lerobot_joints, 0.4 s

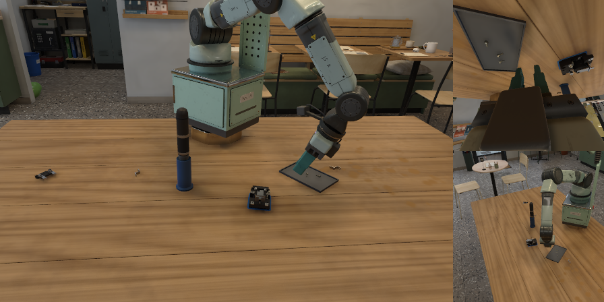R joints -66 64 22 87 -35 62 1, 114 408 63, 10 -43 -90, 97 25 -1, 24. Camera 868 742 508, -70 -55 -45, -63 77 3
{"j1.pos": -65.8, "j2.pos": 64.4, "j3.pos": 22.4, "j4.pos": 86.6, "j5.pos": -34.7, "j6.pos": 62.4, "j7.pos": 0.6, "grip.pos": 26}

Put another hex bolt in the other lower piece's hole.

{"j1.pos": -76.8, "j2.pos": 66.8, "j3.pos": 20.4, "j4.pos": 86.6, "j5.pos": -47.2, "j6.pos": 69.1, "j7.pos": -10.8, "grip.pos": 26}
